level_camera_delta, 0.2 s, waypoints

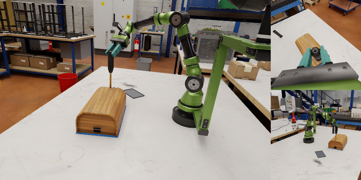R -120 182 960, -44 61 -66, -83 0 56, 31. Camera 493, 2 37 93, 100 -7 0

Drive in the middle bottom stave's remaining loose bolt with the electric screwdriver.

R501494500500500500469
